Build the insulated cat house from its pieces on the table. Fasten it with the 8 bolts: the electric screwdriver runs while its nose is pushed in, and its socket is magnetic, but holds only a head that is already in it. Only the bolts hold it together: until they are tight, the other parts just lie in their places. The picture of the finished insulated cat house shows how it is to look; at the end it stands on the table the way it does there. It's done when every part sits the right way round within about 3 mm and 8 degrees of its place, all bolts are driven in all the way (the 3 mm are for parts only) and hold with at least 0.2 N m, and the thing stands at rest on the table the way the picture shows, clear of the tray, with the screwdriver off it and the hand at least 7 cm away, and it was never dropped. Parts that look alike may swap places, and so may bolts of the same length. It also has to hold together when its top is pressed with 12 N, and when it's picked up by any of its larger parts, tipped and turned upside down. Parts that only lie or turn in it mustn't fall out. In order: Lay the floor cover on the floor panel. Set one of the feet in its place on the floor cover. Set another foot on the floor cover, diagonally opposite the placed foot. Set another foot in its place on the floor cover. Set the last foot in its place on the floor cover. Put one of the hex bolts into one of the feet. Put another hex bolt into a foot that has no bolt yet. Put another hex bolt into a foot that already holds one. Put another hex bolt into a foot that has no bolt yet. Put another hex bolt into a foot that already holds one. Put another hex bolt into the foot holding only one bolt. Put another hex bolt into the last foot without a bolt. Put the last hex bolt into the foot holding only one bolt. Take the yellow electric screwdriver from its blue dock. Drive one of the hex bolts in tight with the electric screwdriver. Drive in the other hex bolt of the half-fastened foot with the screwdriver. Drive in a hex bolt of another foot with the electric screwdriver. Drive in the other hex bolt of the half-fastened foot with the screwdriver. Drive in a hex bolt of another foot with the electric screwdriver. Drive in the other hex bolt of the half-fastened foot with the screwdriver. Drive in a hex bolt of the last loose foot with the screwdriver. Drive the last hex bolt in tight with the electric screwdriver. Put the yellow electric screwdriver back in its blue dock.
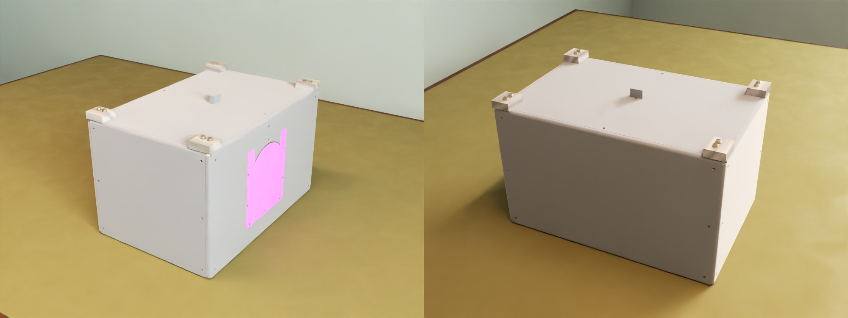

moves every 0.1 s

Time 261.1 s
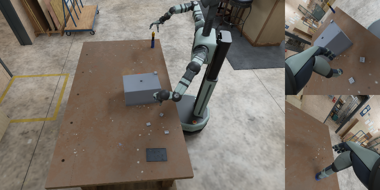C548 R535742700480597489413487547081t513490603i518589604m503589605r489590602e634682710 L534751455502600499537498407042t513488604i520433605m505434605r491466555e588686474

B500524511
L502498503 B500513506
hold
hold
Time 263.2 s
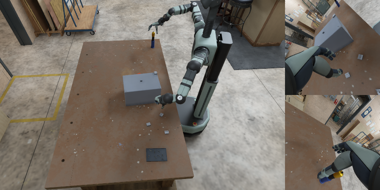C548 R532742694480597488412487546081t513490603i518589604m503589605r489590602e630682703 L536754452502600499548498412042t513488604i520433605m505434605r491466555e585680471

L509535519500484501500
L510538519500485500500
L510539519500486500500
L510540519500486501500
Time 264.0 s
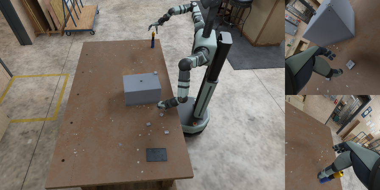C548 R532742694480597488412487546081t513490603i518589604m503589605r489590602e630682703 L544789467500600500581500441042t513488604i520433605m505434605r491466555e575684477

L505524506500493500500
L503516502500496500500
L501508501500498500500
hold
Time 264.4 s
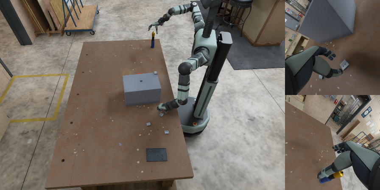C548 R532742694480597488412487546081t513490603i518589604m503589605r489590602e630682703 L545796469500600500585500447042t513488604i520433605m505434605r491466555e575688475

hold
hold
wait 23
L500500500
L500503500
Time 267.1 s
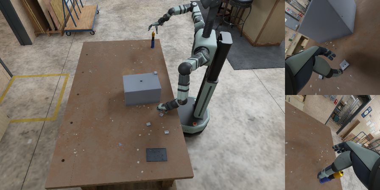C548 R532742694480597488412487546081t513490603i518589604m503589605r489590602e630682703 L545797469500600500585500447042t513488604i520433605m505434605r491466555e575688475

L499508501
L499514502
L498518502
L499520501
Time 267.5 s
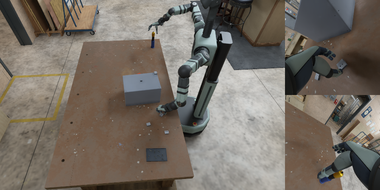C548 R532742695480597488412487546081t513490603i518589604m503589605r489590602e630682703 L544802469500600500585500447042t513488604i520433605m505434605r491466555e575693473

L499517501
L499513500
L499509500
L501506501
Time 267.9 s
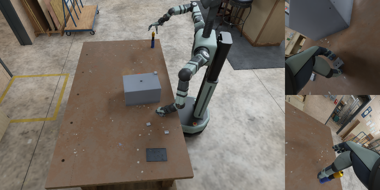C548 R532742694480597488412487546081t513490603i518589604m503589605r489590602e630682703 L543809470500600500585500447042t513488604i520433605m505434605r491466555e576698471

L501503501
hold
Li499500500
Lm500499500
Li499499500
hold
Li500499500m500499501
Lt500498500i500502500m500501500
Lt500495500i500505500m500504500
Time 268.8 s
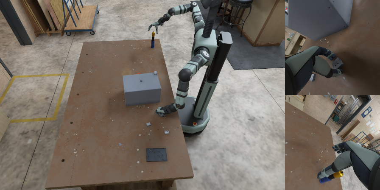C548 R532742695480597488412487546081t513490603i518589604m503589605r489590602e630682703 L543809470500600500585500447041t513488604i520434605m505434605r491466555e576699471

Lm500505500
Lt500495500i500505500
Lt500496500i500505500m500504500
Lt500496500i500505500m500505500
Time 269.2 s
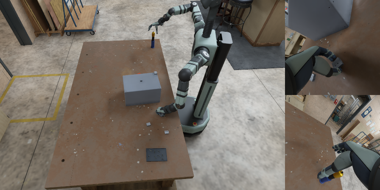C548 R532742695480597488412487546081t513490603i518589604m503589605r489590602e630682703 L543809470500600500585500447032t513484605i520439605m505439605r491466555e576699471

Lt500496500i500505500
Lt500495500i500505500m500504500
Lt500495500i500505500m500504500
Lt500495500i500506500m500504500
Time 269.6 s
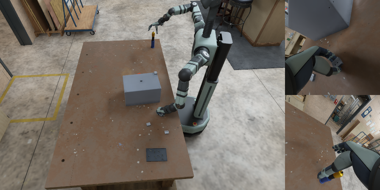C548 R532742695480597488412487546081t513490603i518589604m503589605r489590602e630682703 L543809470500600500585500447025t513481605i520444606m505444605r491466555e576699471

Lt500494500i500506500m500505500
Lt500499500i500506500m500499500
Lt500495499i500503499m500501499
Lt500490497i499504498m500503498r500500499
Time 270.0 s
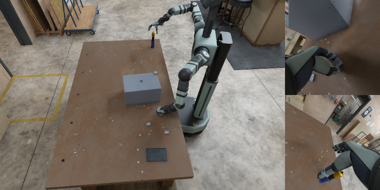C548 R532742695480597488412487546081t513490603i518589604m503589605r489590602e630682703 L543809470500600500585500447023t512481605i520446606m505445605r491466555e576699471

Lt501485496i499505498m500506498r500500497
Li499506498
Li499507498
Lt501488497r500500498
Lr500500498
Lr500500498
Lr500500498
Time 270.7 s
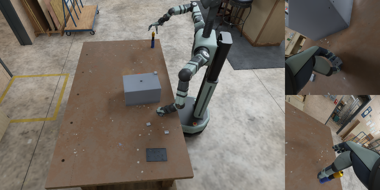C548 R532742695480597488412487546081t513490603i518589604m503589605r489590602e630682703 L543809470500600500585500447021t512479604i520446605m505445605r491466550e576699471

Lr500499498
Lt502488497r500499498
Lr500499498
hold
Lr500499499
Lr500499499
L503500499t501490498i499506498
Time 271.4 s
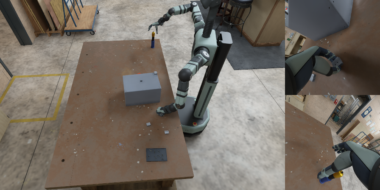C548 R532742695480597488412487546081t513490603i518589604m503589605r489590602e630682703 L543809470500600500585500447021t513479604i520446605m505445605r491464547e576699471

L504499499t501491498m500504498
L504495500i499505499m500504499
L503489501t501492498
L503487501
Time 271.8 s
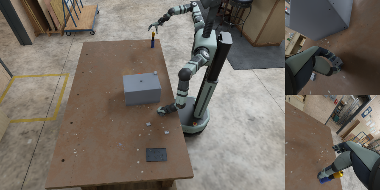C548 R532742694480597488412487546081t513490603i518589604m503589605r489590602e630682703 L544807470500600500585500447022t513480604i520446606m506445605r491464547e576697471

L502489500r500500501
L501493499e502494500
L501496499t500492499
hold
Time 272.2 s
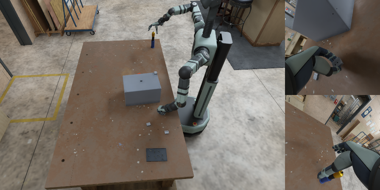C548 R532742695480597488412487546081t513490603i518589604m503589605r489590602e630682703 L544804469500600500585500447022t513480604i520446606m506445605r491464548e576694472

Lm499503499
Li500504499
hold
Lm500503499r500500501
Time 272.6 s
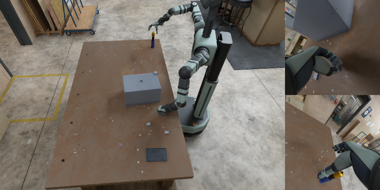C548 R532742694480597488412487546081t513490603i518589604m503589605r489590602e630682703 L545804469500600500585500447022t513480605i520446606m505445605r491464548e576694472

hold
hold
hold
hold
hold
hold
hold
hold
hold
hold
hold
hold
hold
hold
Li499504499
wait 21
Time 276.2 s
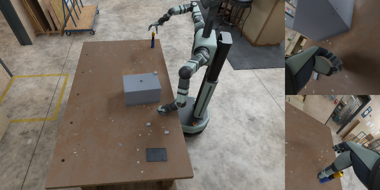C548 R532742694480597488412487546081t513490603i518589604m503589605r489590602e630682703 L545804469500600500585500447022t513480605i520446606m505445605r491464549e576694472

L500496500
L498491501499500500500
L493482501499499499500
L488474500498497498500
